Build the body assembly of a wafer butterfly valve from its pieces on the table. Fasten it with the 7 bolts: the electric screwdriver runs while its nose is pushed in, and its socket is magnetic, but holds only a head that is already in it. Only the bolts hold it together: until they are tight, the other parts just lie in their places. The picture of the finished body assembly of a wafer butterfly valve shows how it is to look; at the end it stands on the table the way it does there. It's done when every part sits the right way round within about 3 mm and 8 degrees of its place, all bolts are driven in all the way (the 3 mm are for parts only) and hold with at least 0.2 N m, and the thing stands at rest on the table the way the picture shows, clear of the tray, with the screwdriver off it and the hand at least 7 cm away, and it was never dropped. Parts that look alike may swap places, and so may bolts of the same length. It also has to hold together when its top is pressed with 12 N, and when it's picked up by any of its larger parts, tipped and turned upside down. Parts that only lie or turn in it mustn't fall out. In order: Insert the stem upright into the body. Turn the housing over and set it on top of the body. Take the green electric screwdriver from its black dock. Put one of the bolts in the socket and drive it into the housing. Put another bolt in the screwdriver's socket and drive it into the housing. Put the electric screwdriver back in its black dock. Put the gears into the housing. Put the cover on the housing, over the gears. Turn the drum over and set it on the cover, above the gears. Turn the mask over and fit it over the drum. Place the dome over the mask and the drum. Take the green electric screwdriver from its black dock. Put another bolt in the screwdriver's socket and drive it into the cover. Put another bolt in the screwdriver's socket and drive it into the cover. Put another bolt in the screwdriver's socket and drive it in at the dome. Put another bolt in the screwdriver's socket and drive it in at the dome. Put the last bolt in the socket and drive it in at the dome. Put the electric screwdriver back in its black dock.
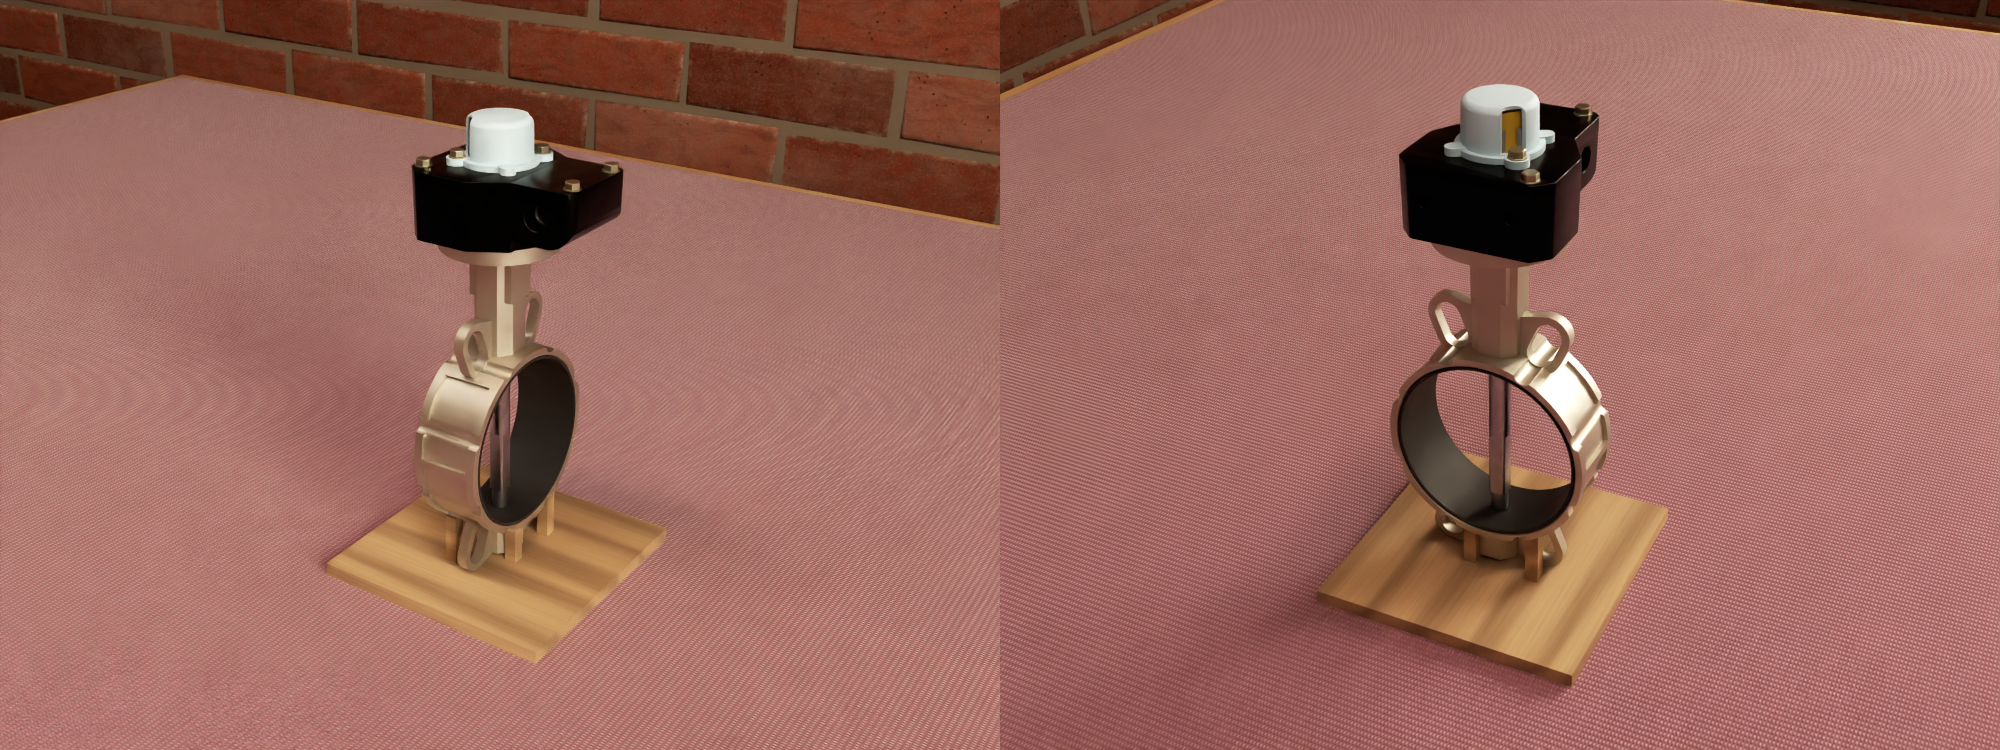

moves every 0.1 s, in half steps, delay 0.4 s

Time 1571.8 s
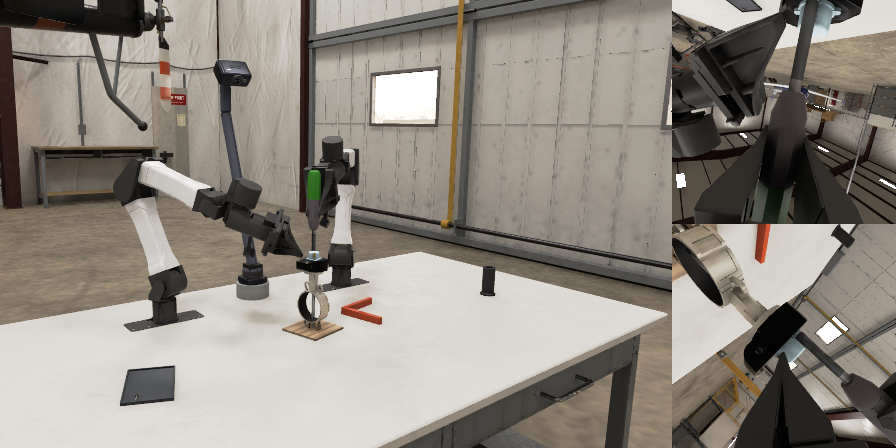C510 R481578587593536508516441579000 L487553588471530409595494468030

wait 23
L509654557564500489500
L503618538552502492500
L500586526539504495500
L501562516529504495500
L499542507521504496500
L498520499512504497500
L498498493502504497500
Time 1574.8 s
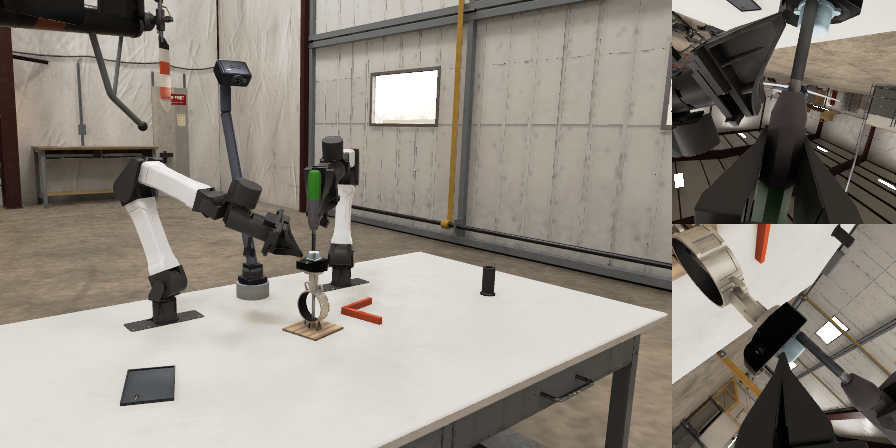C510 R481578587593536508516441579000 L487552588471529409595495469030

L497476490494506498500
L497454488484506501500
L498432483474506500500
L497406488466504501500
L498380496458502505500
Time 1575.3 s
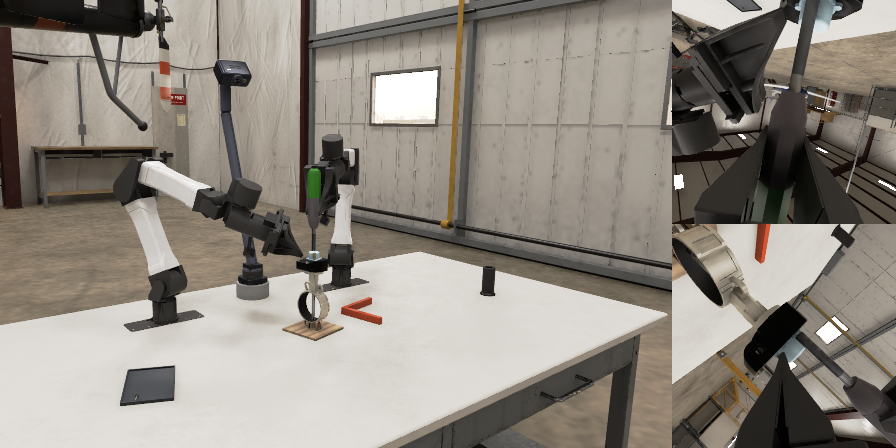C510 R481578587593536508516441579000 L487551587472529409595494469030

L497360500452502506500
L498346503447502507500
L496334505444502507500
L495324506439502506500
L494314508437502507500
L495302509433502508500
L497298510431502507500
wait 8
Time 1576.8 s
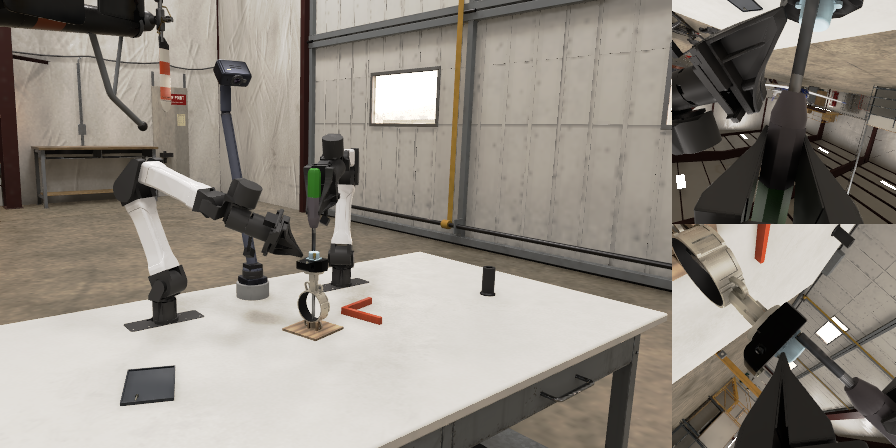C510 R481578587593536508516441579000 L487549588471527408595494468030

hold
L497386508
hold
hold
hold
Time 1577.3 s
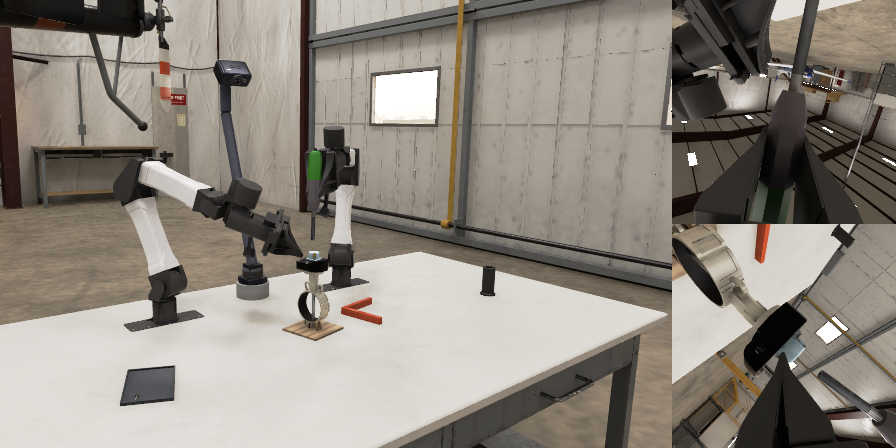C510 R481578587593536508516441579000 L487539588471515406595491469030

hold
hold
hold
hold
hold
hold
hold
hold
hold
hold
hold
hold
hold
hold
hold
hold
hold
hold
hold
hold
hold
hold
hold
hold
hold
hold
hold
hold
hold
hold
hold
hold
hold
hold
hold
hold
hold
hold
hold
hold
hold
hold
hold
hold
hold
hold
hold
hold
R462622506
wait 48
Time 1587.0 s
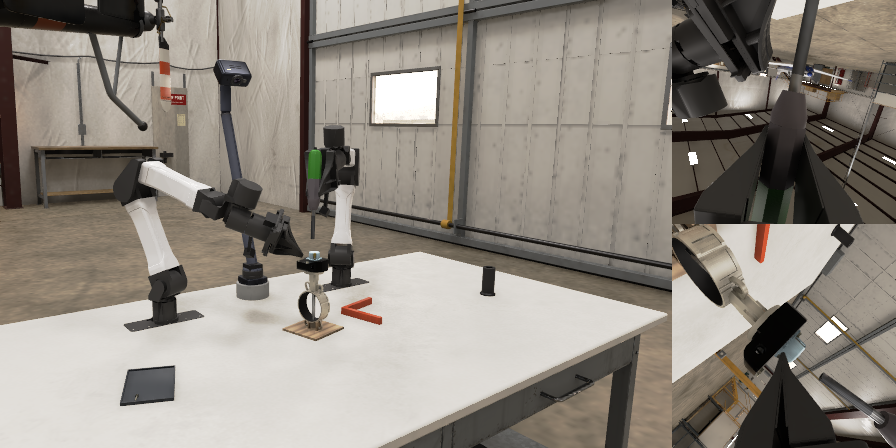C510 R482578587593535508516441579000 L487538588471515406595491469030

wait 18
R468602503508506539500
R480558500504504524500
R484516498501502511500
R487486497501500506500
R486466489500500503500
R481460475501502508500
R485450448497510510500
R489456416495520516500
R490478389496530528518 L496400505466500504500
R492508364499536540500 L494418498475500506500
R485530347500540548500 L490424487481498511500
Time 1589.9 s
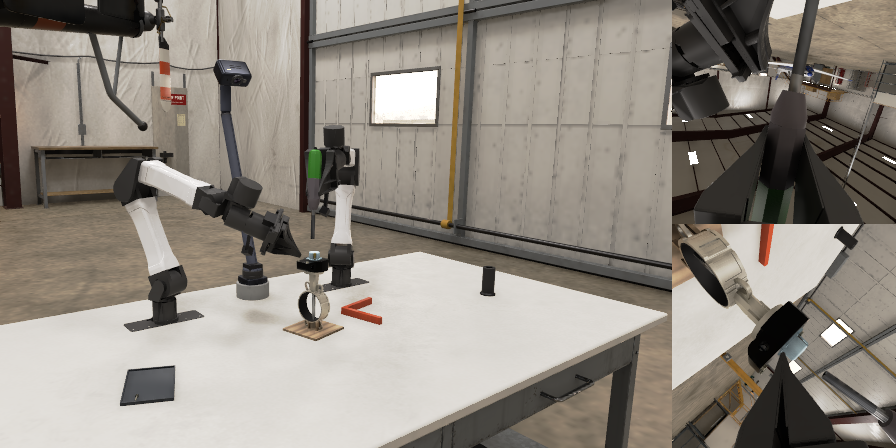C510 R480575585593537507518441579000 L487538588471515406595491469030

R474540341502542552500 L479420468486496517500
R462548341502542552500 L466418443490496525500
R449558347505540552500 L448426414496494535500
R436572351507538553500 L437442392498492542500
R425584355509536553500 L429458379499490547500
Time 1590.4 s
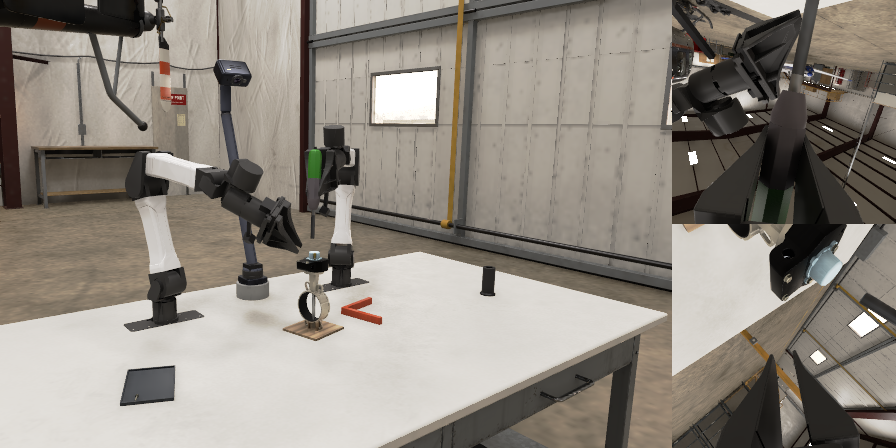C510 R481569564588547490538445575018 L487538588471515406595492469030

R414592360511536551500 L424480373499490550500
R403590364514534551500 L423500374498488552500
R394588369515532549500 L419512379496486550500
R385586375515530549500 L417514385494486551500
R377586384516528548500 L412512391491486551500
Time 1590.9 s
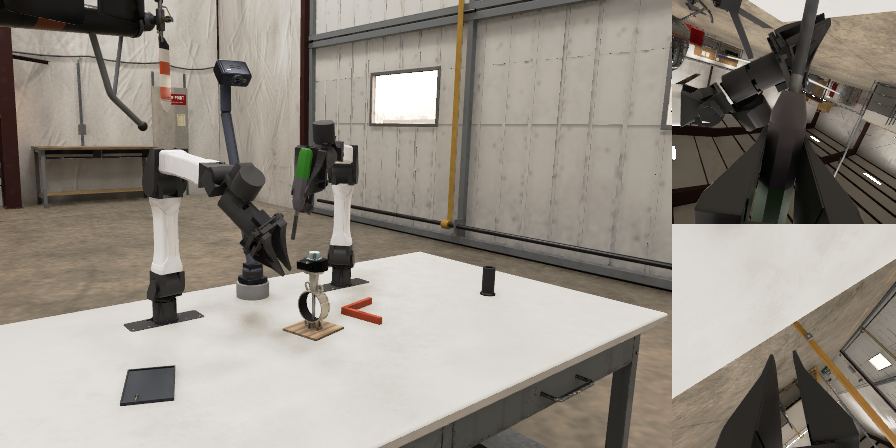C510 R474578537569567473567456560018 L478538573470519406595509472030

R367590397519526548500 L410508397488486551500
R360592409523524546500 L414500402484484551500
R355592420524524544500 L423492410482484546500
R352592430525522542500 L436474420478486541500
R347590439528520542500 L454450436475488536500
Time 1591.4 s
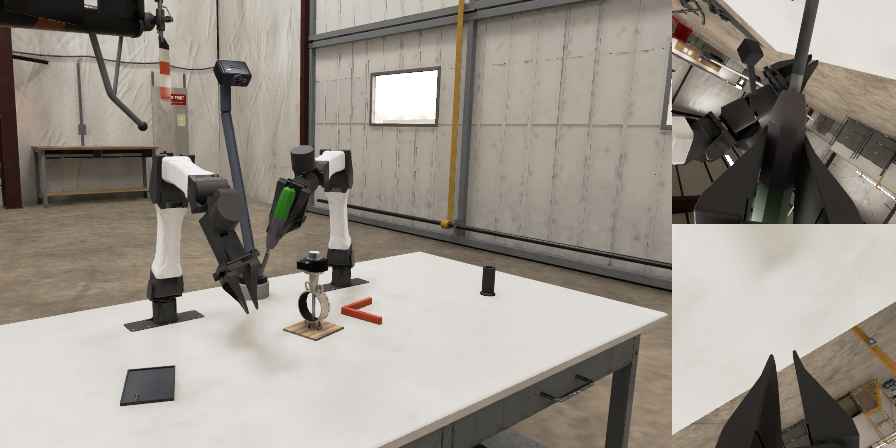C510 R458592513544584468586471542018 L465559555472531409593531482030

R345588448529520541500 L469424448
R345584455532518537500 L479402458
R346578467533516536500
R356574479533514533500
R378562491529510528500
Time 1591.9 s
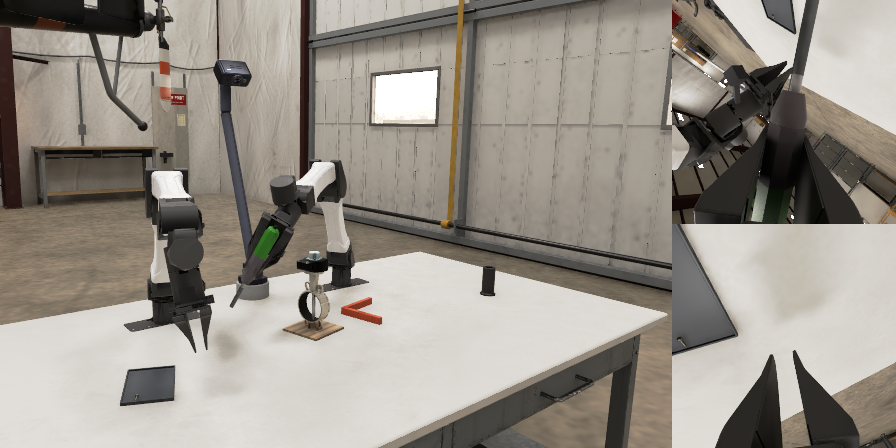C510 R434607498521594474596486524018 L454577545473536411589546492030

R412546502524504521500
R443530509
R468516508511498509500
hold
hold
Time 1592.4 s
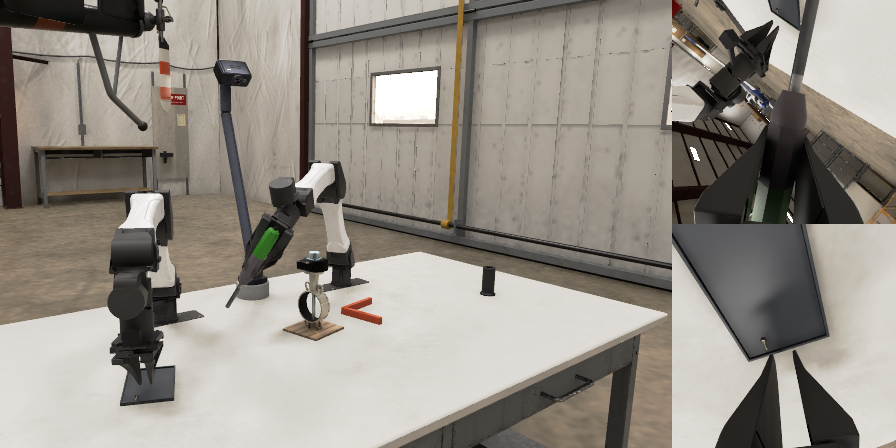C510 R411620490502599487599499511018 L454576544474533409587549493030

R493506499
hold
hold
hold
hold
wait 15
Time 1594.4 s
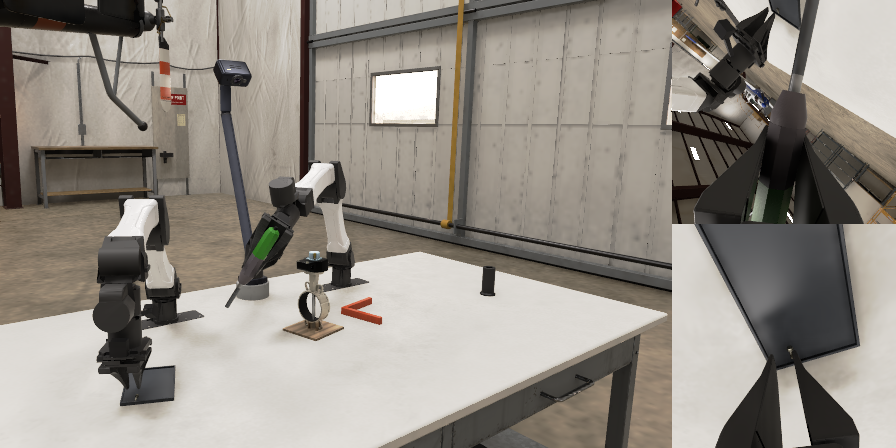C510 R406622491499600493599502510018 L453575544474533409587549493030

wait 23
R497510498
R505514496502498501500
R510522497503498500500
R512528497504496501500
R514534498507496501500
R517540498
R515536497507496501500
R514530498
R511522496
R511518496
hold
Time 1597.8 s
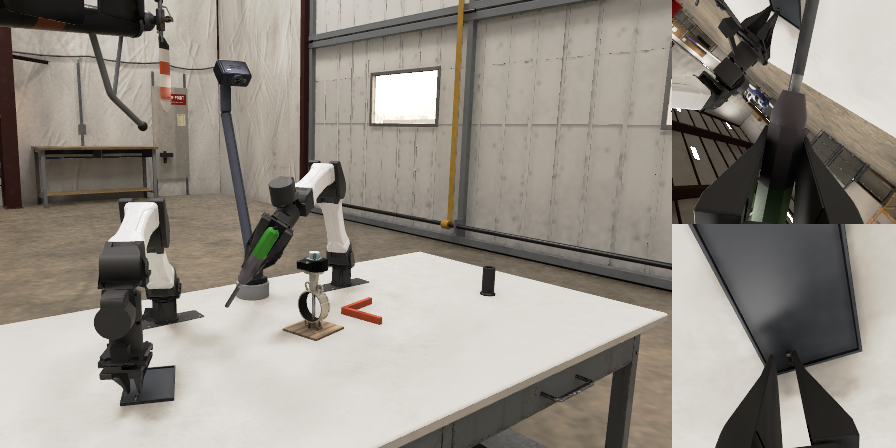C510 R407625491499600495599502511018 L453575544474533409587549493030

hold
hold
R508516496
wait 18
R508516496502500501489 L488406473
hold
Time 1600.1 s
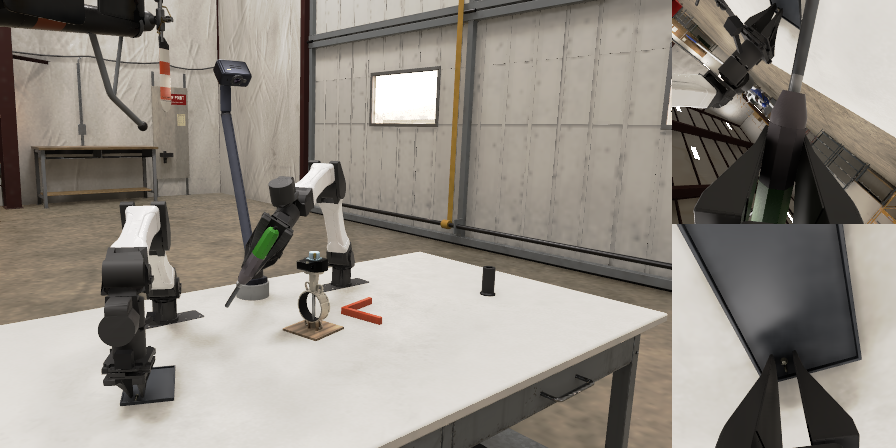C510 R408626492499600496599502512018 L453575544474533409587549493030

hold
R506516495502500501497
hold
hold
R505516496503500500506
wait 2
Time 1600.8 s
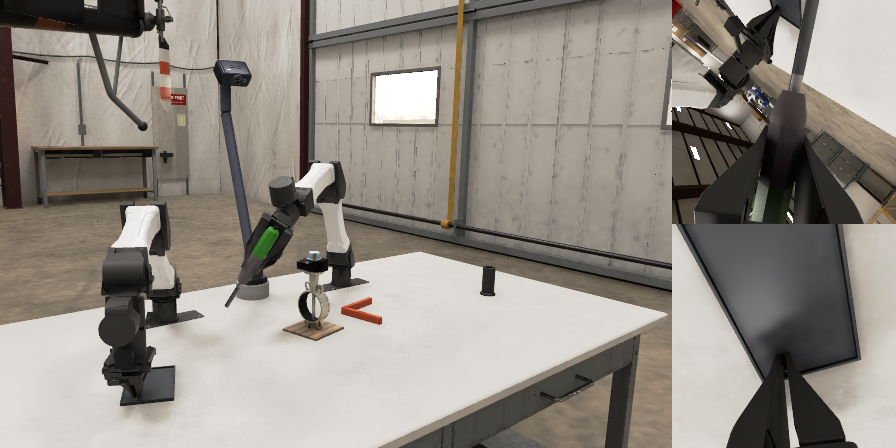C510 R408626492499600496599502512006 L453575544474533409587549493030

hold
hold
hold
hold
hold
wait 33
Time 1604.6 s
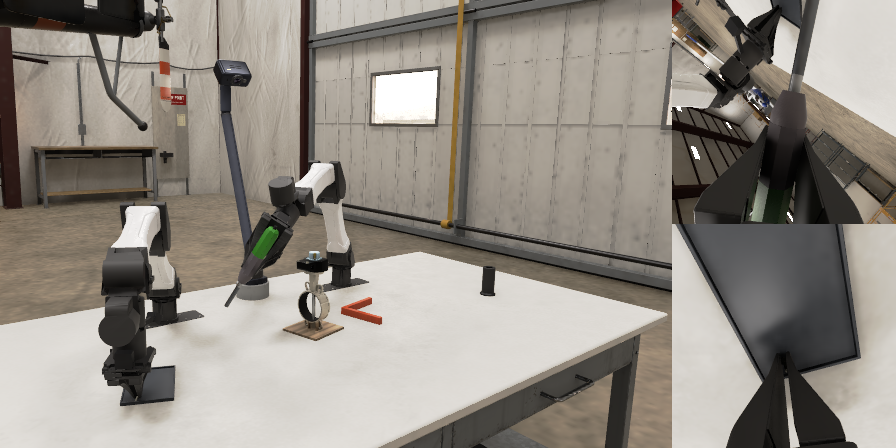C510 R408626491499600496599502512006 L453575544474533409587549493030

hold
R506516499
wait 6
R505506496502500501500
R508478493496502499500
R506456489491508498500
R502450491491518498500
R496452495493528499500
R491464498494540501500
R490474503494550501500
R490476503493556499500
R488476506493562499500
R488478506493564499500
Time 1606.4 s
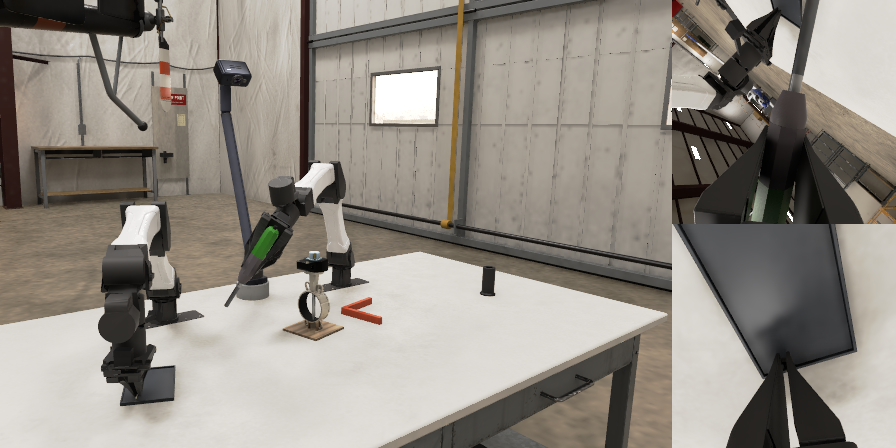C510 R408624491499600495600502508006 L453575544474533409587549493030

R492478501491566498500
R495478496490566500500
R496480495490566500500
R498480496490566500500
R498480496490566500500
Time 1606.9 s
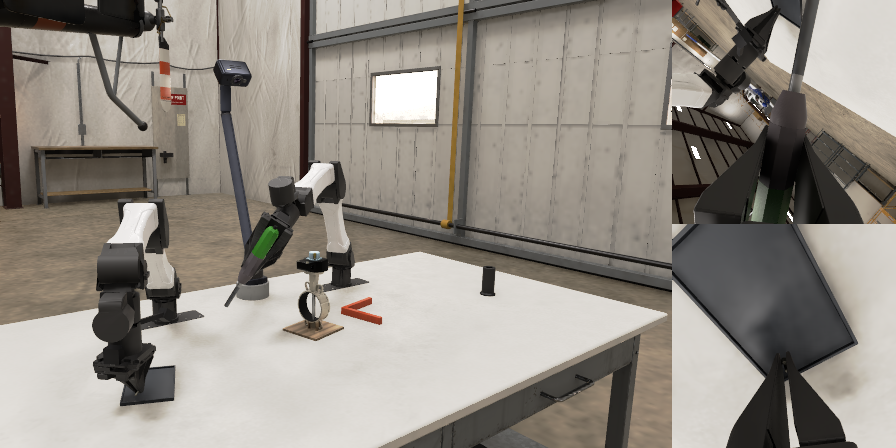C510 R408624493498600497598501483006 L453575544474533409587549492030

R497480498490566497500
R496478495490566497500
R499478494491564495500
R502482491491562495500
R503488492491552495500
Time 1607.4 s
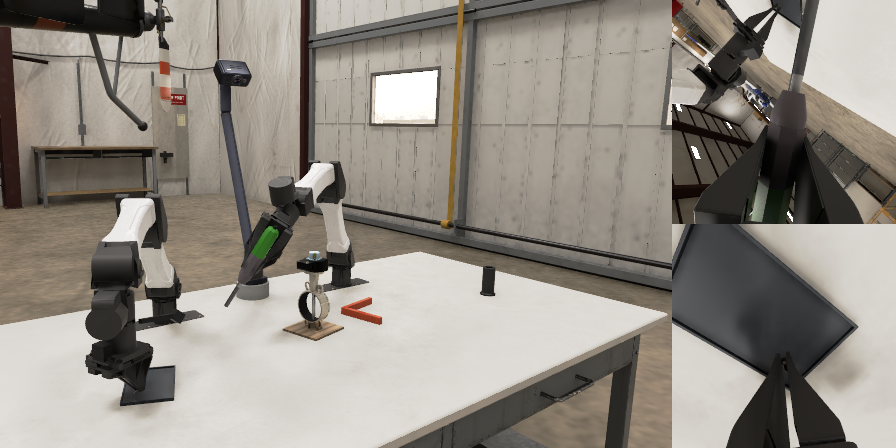C510 R408624494497600497588501452006 L453575544474533409587549492030

R505500494494542495500
R504520498498530496500
R502534497502520497500
R502530497
R501524496502508497515
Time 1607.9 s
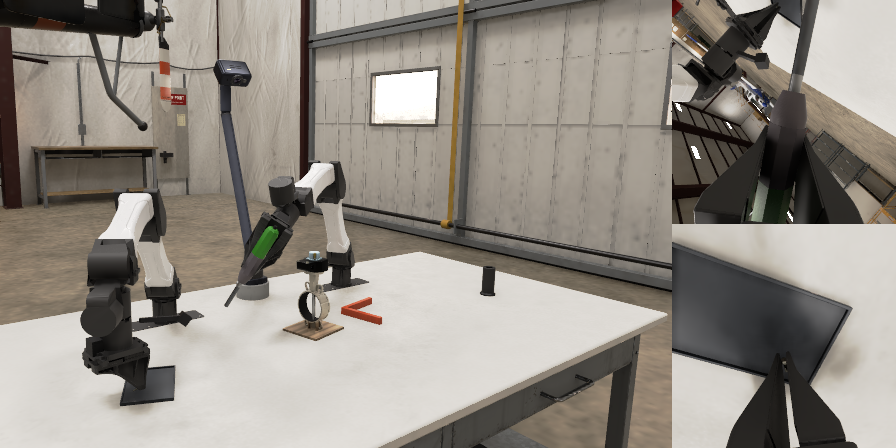C510 R408624495498600498568500427006 L453575544474533409587549492030

R501524496501506498509
hold
hold
R504522495
hold
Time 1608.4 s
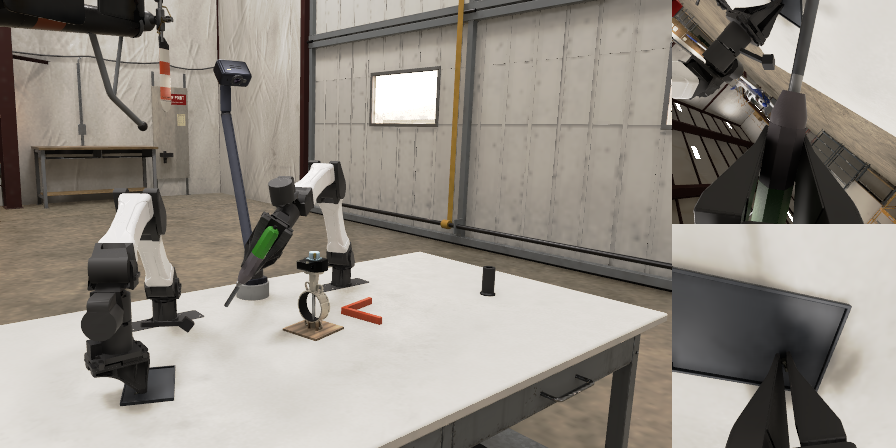C510 R408626496497600500560501420016 L453575544474533409587549492030

R504522495501504498500
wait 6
R501506496498502499500
R498484499496502499500
R498468499493500499500
R498454499488500499500
R500448500
R500446500486500499500
R500454500
hold
R498480503
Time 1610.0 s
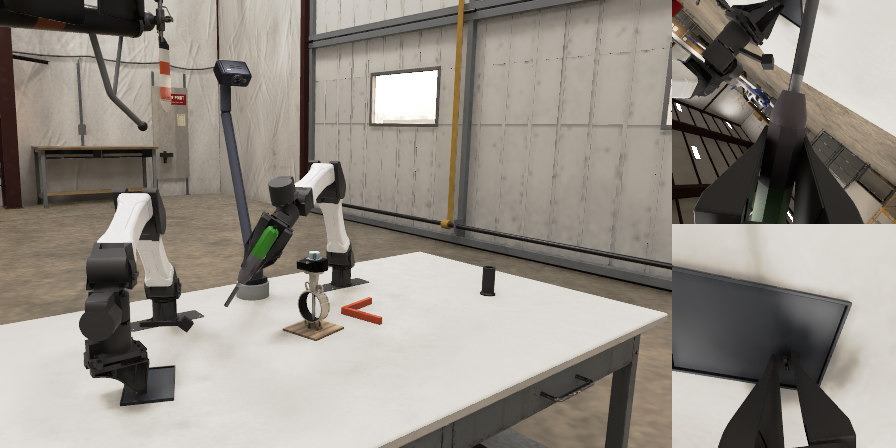C510 R408625496498600499560500420015 L453575544474533409587549492030

hold
hold
hold
hold
hold
hold
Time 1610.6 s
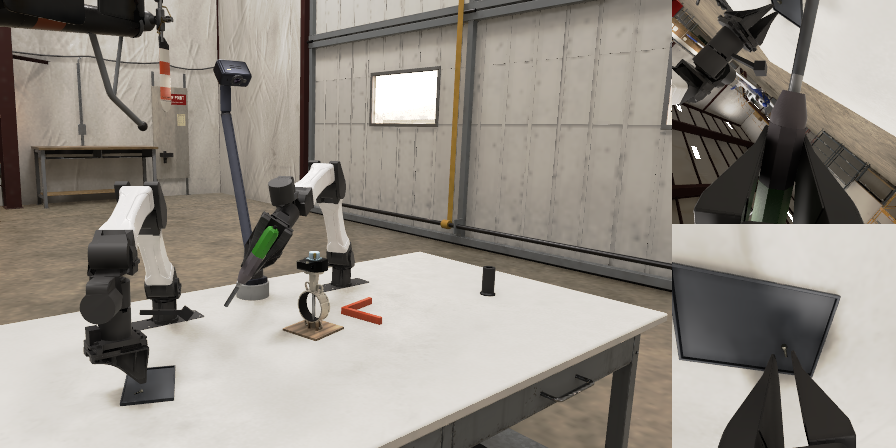C510 R408620496498600494560496420015 L453575544474533409587549492030

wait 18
R497492500497502500500
R494506495500502500500
R490518490503502500500
R488530486504504501500
R485538483507504501500
R484544485
R486540489507504501500
R488532493507504501500
R491522493504502501500
R493520492
R493518492
hold
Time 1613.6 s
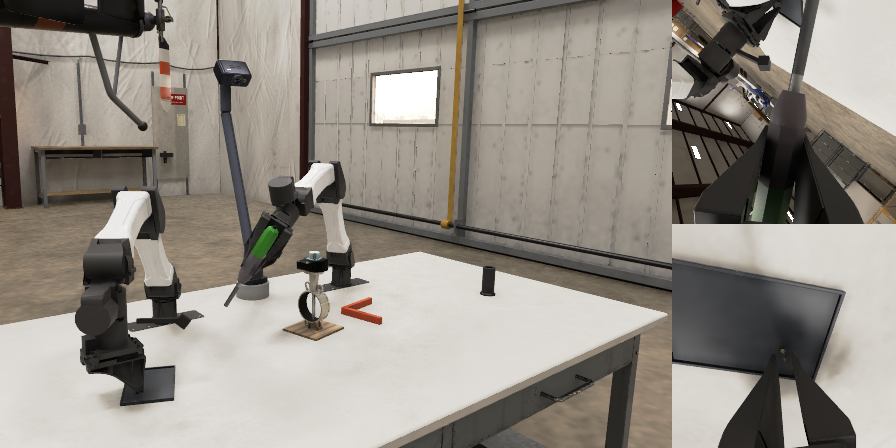C510 R406625495498600497559499419015 L453575544474533409587549492030

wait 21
R497506490499500502500
R501496486494500501500
R502492478492500501500
R502494474490500500500
R501494473
R501494473490502500500
hold
hold
hold
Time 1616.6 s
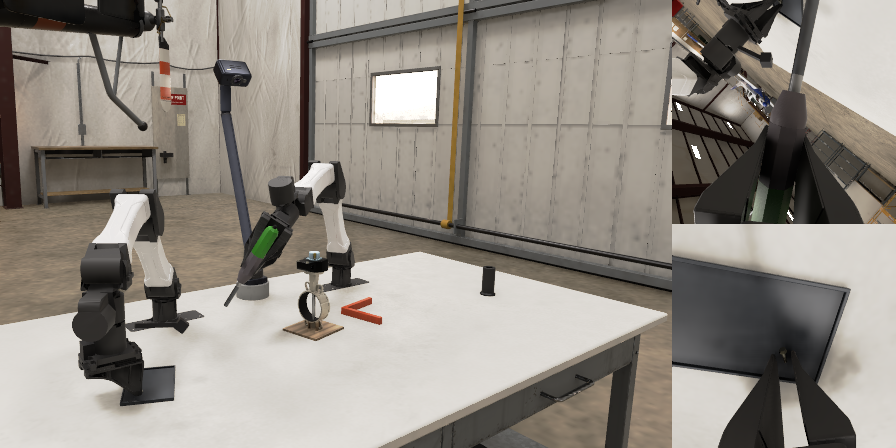C510 R406626494498600498558500419015 L453575544474533409587549492030

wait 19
R499498484494502501485
hold
hold
hold
hold
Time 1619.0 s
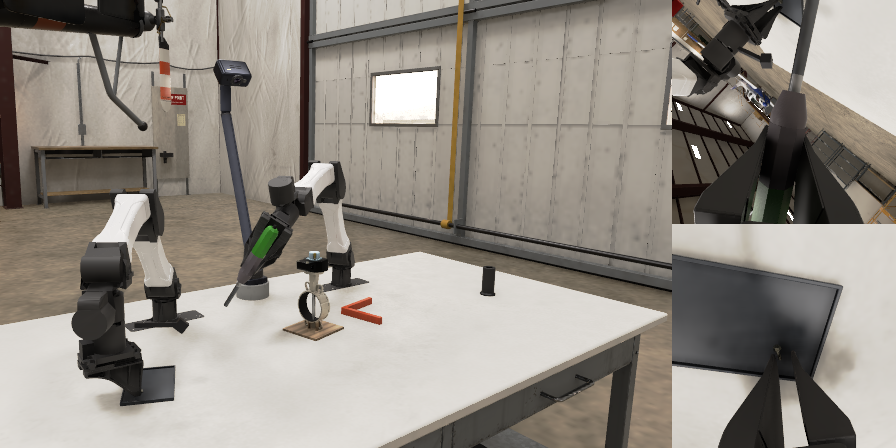C510 R406626493498600496558498419015 L453575544474532409587549492030

hold
hold
hold
hold
hold
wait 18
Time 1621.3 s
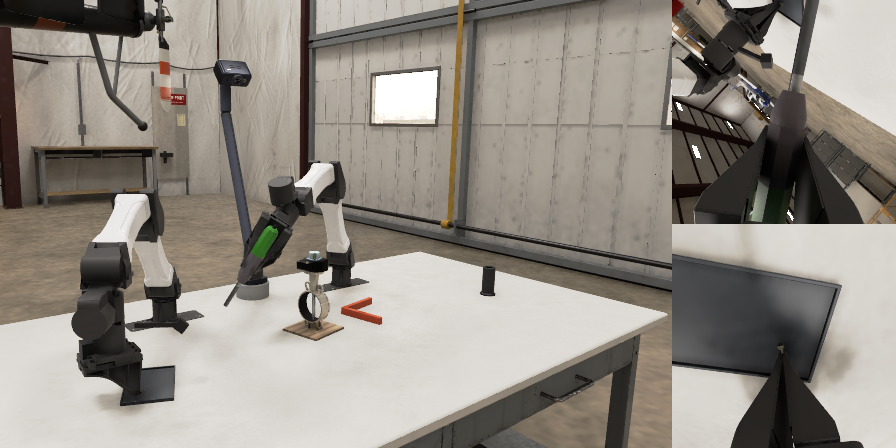C510 R406626493498600496558498419001 L453575543474532409587549492030

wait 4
R500490487
R500474490494502501500
R501456493493502499500
R505440496494504495500
R509432512499504492500
R513432533507506485500
R523438556514510478500
R535450578522512469500
R546466597528516464500
R556482610533518457500
R562490612536520454500
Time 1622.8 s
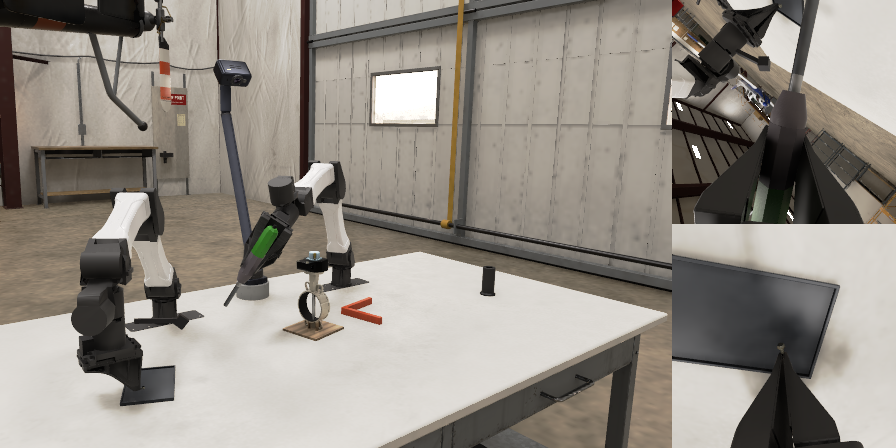C510 R406623494499600497558498419001 L453575543474532409587549492030

R565490612534522453500
R562484609532526452500
R559476604530528452500
R556468594530530452500
R555464586528532454500
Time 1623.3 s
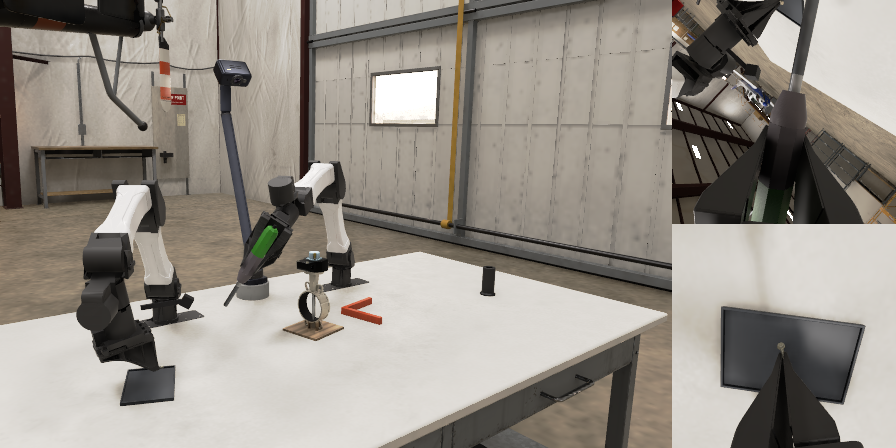C510 R412620509515598512554503416001 L453575543474532409587549492030

R554462580530532455500
R551460581530534455500
R550458579532534456500
R548456575532536459500
R547450570534536460500
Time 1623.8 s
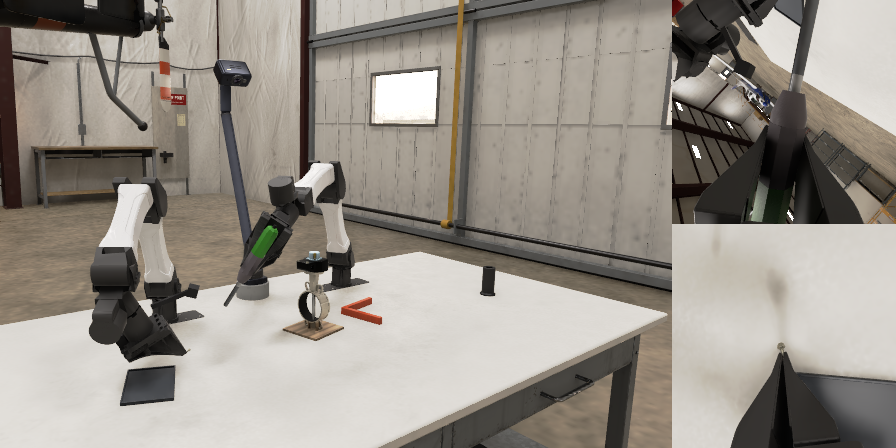C510 R420620530539587531544512411001 L453575543474532409587549492030

R549444564535534464500
R548436550533530470500
R546432528528526476500
R540434511522522482500
R533442500517516488500
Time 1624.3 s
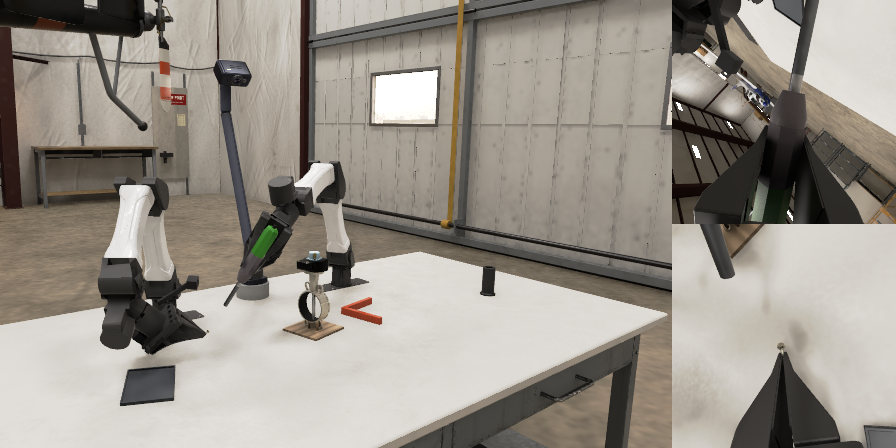C510 R427616547560568541534525409001 L453575543474532409587549492030

R522454497
hold
R510476497506506495500
hold
R508480496
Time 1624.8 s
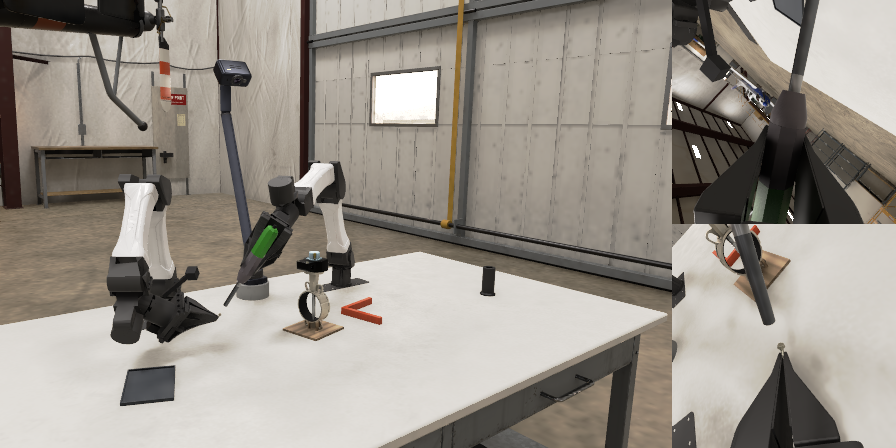C510 R434608553572555542527534410001 L453575543474532409587549492030

hold
hold
hold
hold
hold
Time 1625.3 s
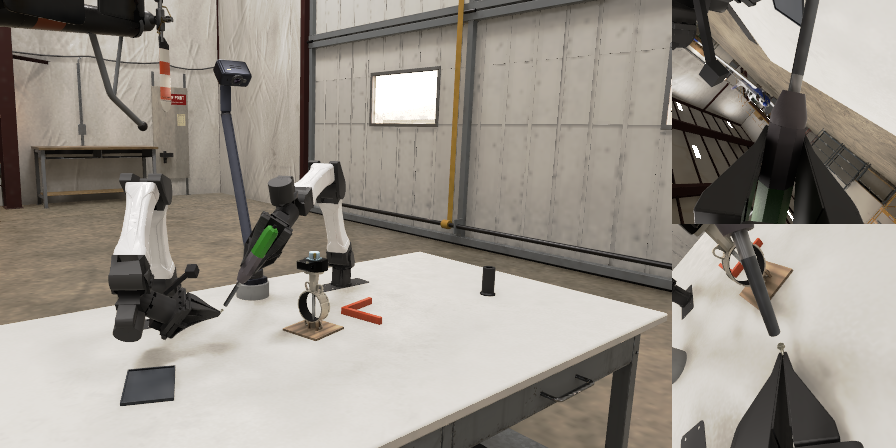C510 R434606553574552543525538411001 L453575543474532409587549492030

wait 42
R506484495497502498500 L495410481
R506484495494500498500 L498404486471500511500
R505484494490498497500 L501400488
R508480493
R509478492487496497500
R511476493487496497500
R511476493487496497500
R509478495
R509480495490498497500 L495406491474500510500
R508480493 L492414494475502509500
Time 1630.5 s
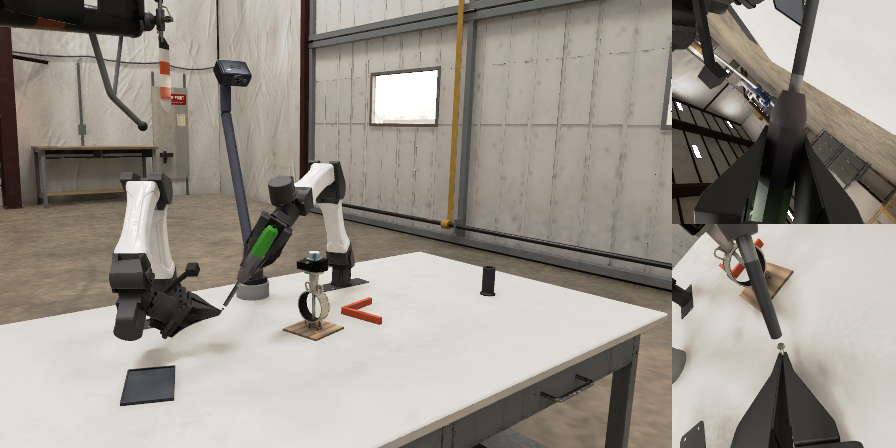C510 R435606553574552542526536410001 L453574543474532409587549492030

R509480492 L492418494477502510500
L492418494
R506482492492500497500
hold
hold
